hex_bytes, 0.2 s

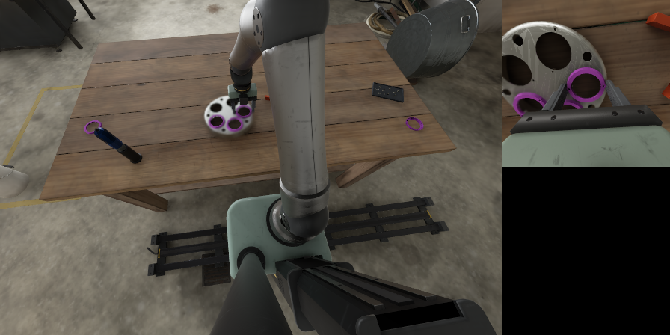R -34 586 541, 0 100 1, 99 0 12, 74. Base. Camera 632, 0 91 40, 100 0 0

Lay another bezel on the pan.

7FE80D8008008008005A1800800800
